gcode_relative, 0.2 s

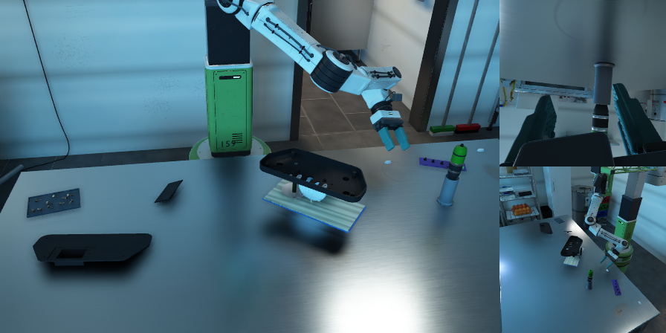R 553 491 94, 83 15 -54, -33 91 -25, 60. Base. Camera 1741 -161 844, -83 12 -55, 14 99 0

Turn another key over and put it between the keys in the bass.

G91 G1 X-29.7 Y-0.5 Z-15.8 A8.3 B0.1 C-6.0 S59.8
